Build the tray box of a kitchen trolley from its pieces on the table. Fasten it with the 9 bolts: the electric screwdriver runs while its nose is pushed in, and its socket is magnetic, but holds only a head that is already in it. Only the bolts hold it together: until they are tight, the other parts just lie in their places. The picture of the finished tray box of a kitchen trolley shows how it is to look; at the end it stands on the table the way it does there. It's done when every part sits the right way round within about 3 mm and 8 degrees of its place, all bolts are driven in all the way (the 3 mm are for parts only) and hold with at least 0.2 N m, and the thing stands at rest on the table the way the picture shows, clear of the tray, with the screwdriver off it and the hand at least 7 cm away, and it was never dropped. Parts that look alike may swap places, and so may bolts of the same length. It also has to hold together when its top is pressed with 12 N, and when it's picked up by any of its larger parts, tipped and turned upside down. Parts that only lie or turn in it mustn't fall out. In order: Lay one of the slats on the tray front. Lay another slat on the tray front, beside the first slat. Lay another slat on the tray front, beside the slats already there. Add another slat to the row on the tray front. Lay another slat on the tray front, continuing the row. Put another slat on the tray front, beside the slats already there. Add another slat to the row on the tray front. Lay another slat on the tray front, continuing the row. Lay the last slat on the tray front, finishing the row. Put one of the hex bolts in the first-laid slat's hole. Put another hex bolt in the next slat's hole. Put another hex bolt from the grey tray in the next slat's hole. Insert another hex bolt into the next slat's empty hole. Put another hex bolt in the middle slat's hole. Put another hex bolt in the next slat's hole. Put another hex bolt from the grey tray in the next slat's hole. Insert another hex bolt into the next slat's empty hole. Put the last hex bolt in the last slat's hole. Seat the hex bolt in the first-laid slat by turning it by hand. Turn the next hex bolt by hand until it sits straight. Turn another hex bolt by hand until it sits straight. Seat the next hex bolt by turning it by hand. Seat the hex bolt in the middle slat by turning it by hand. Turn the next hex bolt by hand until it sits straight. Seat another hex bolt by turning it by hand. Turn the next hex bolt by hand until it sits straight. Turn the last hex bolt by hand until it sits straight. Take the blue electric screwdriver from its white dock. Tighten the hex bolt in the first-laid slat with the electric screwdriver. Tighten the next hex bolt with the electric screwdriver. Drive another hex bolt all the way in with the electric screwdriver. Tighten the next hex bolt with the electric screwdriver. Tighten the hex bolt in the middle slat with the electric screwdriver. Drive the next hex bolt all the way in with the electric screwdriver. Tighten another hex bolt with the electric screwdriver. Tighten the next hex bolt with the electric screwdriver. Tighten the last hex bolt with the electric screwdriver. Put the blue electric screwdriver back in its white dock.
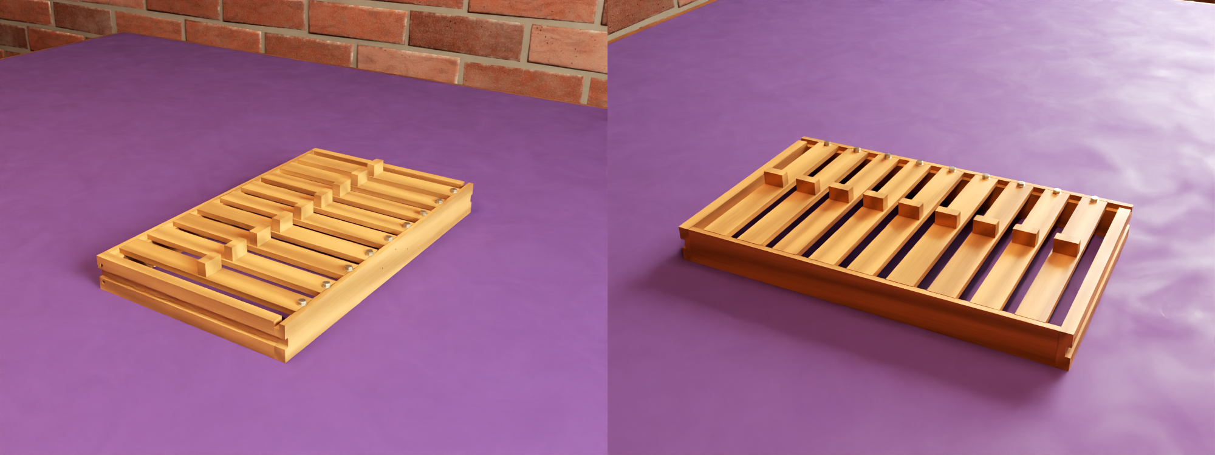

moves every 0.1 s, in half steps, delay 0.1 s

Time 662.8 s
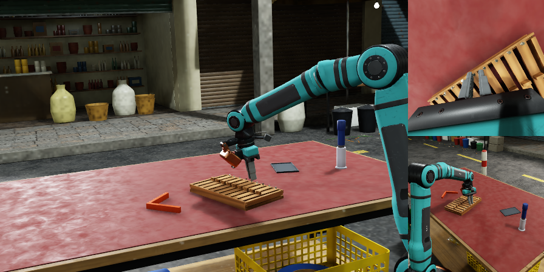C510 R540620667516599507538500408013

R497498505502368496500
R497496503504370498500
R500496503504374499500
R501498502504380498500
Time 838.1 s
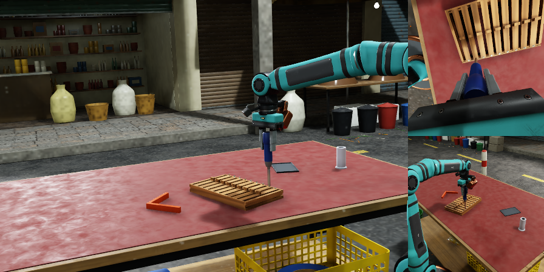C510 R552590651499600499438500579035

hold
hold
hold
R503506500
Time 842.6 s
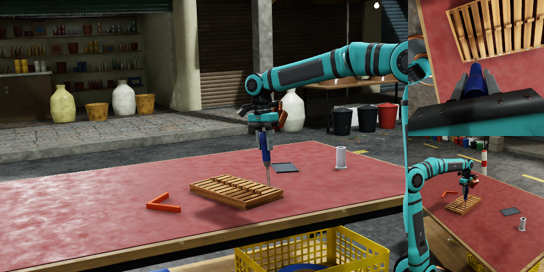C510 R550590654506599491439511578035

R488502519487502490500
R488502519487502490500
R485502519487500490500
R485504519487500490500
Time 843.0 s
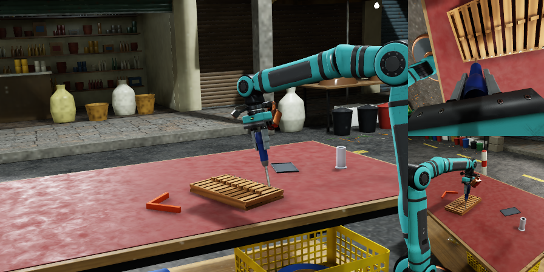C510 R548591657513597481440523577035

R485504519487500490500
R485504519487500490500
R485506519487500490500
R486506517487500490500
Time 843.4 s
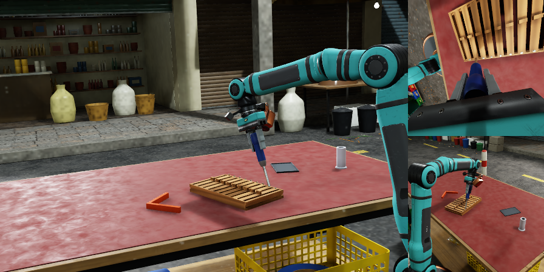C510 R545592660521594472442535574035

R488506516487500490500
R490506513489500491500
R493504509492500494500
R496500505494500495500
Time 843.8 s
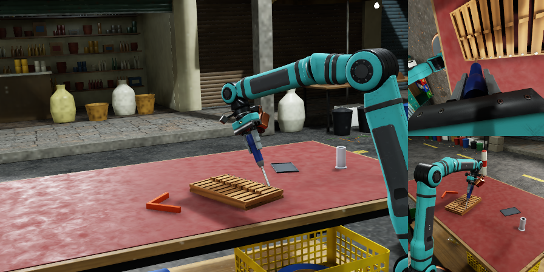C510 R543593663527589464445545570035

R499494502
R502486497502500501500
R507480495503500505500
R511472489513500513500
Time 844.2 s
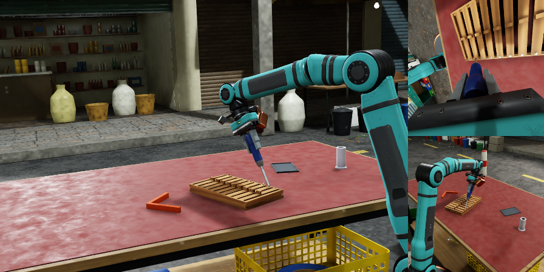C510 R542593664528588463446547570035

R515466484524500519500
R520462478536500528500
R520466475542500533500
R520478475544500535500
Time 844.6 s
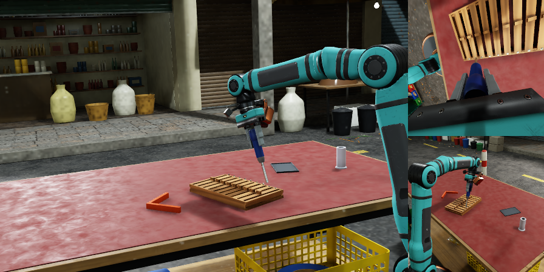C510 R545588661517596477441528575035

R520490475541500532500
R516496482528500522500
hold
hold
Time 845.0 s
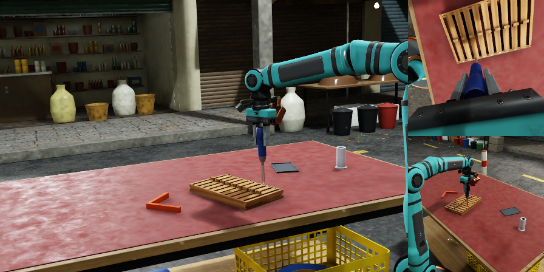C510 R548586657499600499438500579035

R500498500
hold
hold
hold
hold
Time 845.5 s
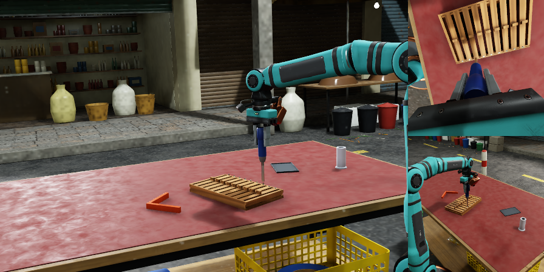C510 R548587657499600499438500579035

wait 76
R500502500
R499508502
R499512502
R500512500
R501510498
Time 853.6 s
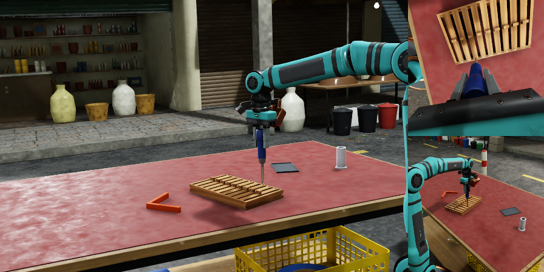C510 R548588657499600499438500579035

R501514498
hold
R502506501
hold
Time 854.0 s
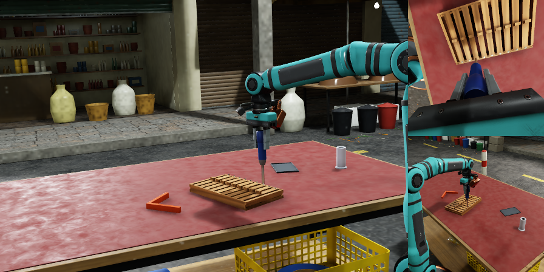C510 R548589657500600498438501579035

hold
hold
R500506500
hold
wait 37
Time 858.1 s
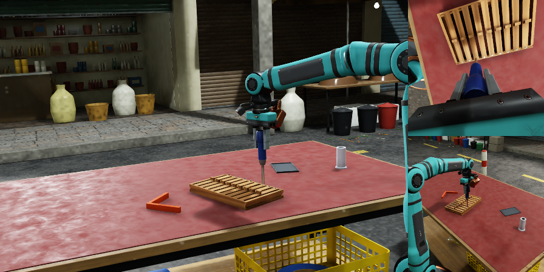C510 R548589657500600498438501579035

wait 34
R502506501
hold
hold
hold
hold
R500504500
hold
hold
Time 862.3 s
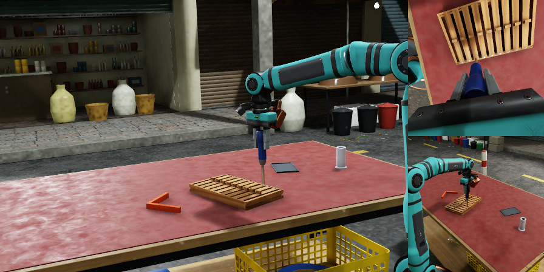C510 R548589657500600498438501579035

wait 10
R499506504502500501500
R498506506500500500500
R493506512495500496500
R488504516493500492500
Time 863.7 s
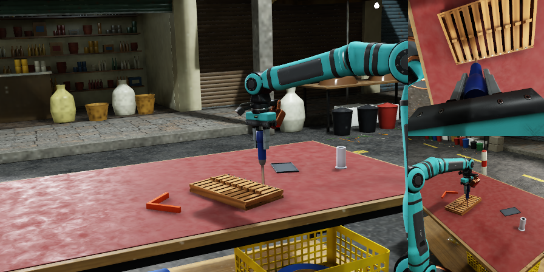C510 R548590658501600496438503579035

R484506520490500490500
R484510520490500490500
R486508522489500491500
R486508522491500493500
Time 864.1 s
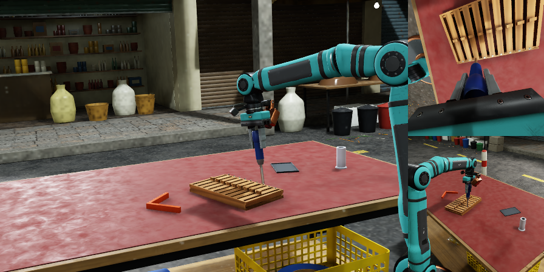C510 R545590661508599487439515578035

R486510522491500493500
R485510519492500491500
R485510519492500491500
R485510519492500491500
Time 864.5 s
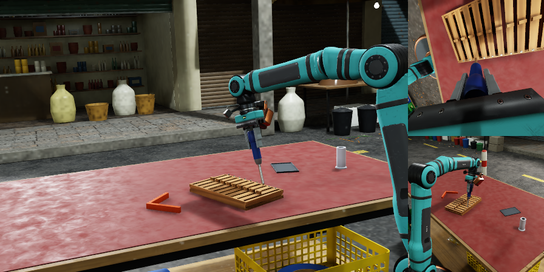C510 R542590664516596478441527576035

R487512520491502493500
R488514521489502491500
R487514520489500491500
R487514520491500493500
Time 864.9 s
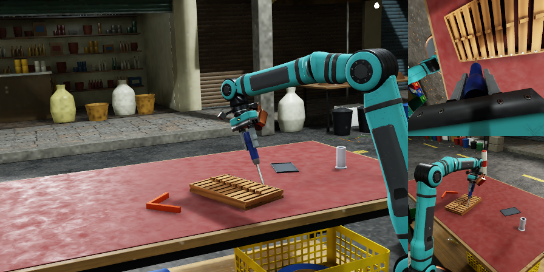C510 R540592667523592468444539573035

R489514517493500492500
R493510512495500496500
R497506508498500499500
R500498503
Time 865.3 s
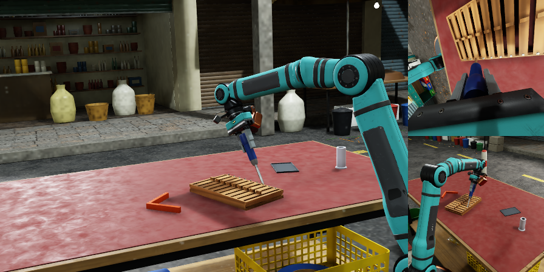C510 R538593670529587461446549569035

R504492498508500503500
R508486493511500506500
R520468478524500518500
R535448459538500529500
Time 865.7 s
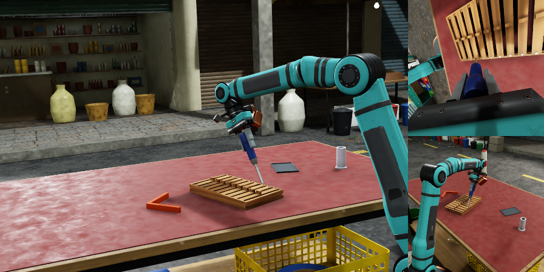C510 R538592670527589463445546570035

R547440443549500538500
R548464439552500541500
R542496446547498537500
R530510465532498525500
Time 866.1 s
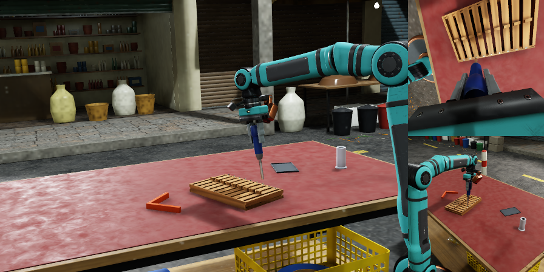C510 R545585660506599491439511579035

hold
hold
hold
hold
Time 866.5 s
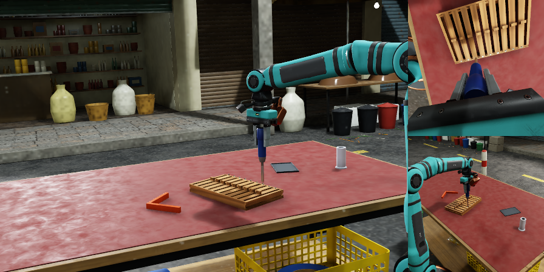C510 R548587658498600501438498579035

hold
hold
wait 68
R501500496
R501506496
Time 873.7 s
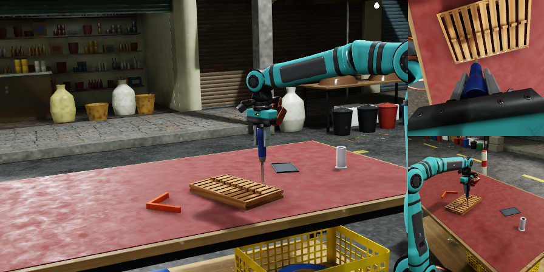C510 R548587657498600501438498579035

R501510496
R502512497
R501512498
R501514498
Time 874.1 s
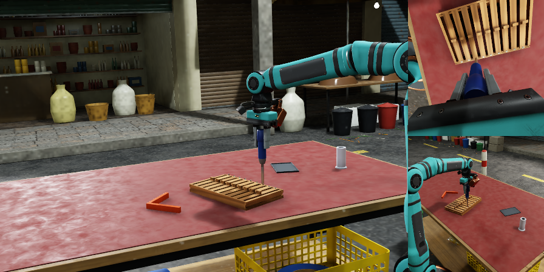C510 R548588657498600501438498579035

hold
R501506498
hold
R501504498
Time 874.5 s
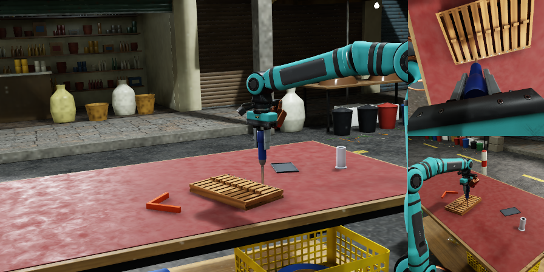C510 R548589657499600501438498579035

R501504498
hold
R501506498
hold
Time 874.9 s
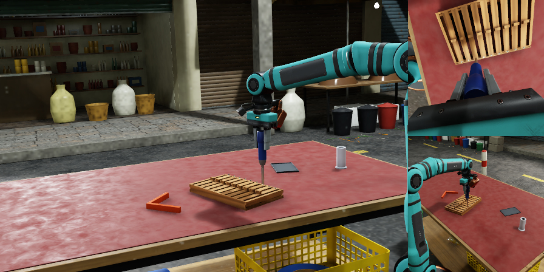C510 R548590657499600501438498579035

hold
hold
hold
R500506500
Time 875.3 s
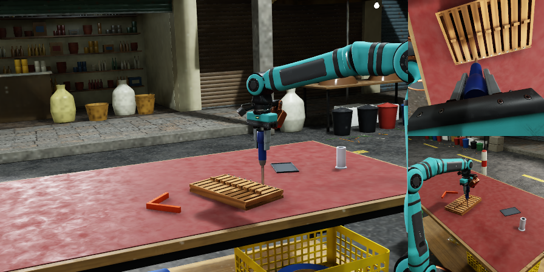C510 R548590657499600501438498579035

hold
hold
R501504498
hold
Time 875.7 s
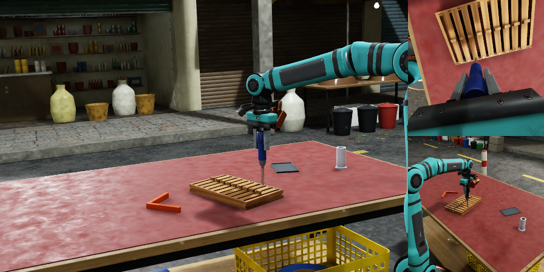C510 R548590657499600501438499579035

hold
hold
R500506500
hold
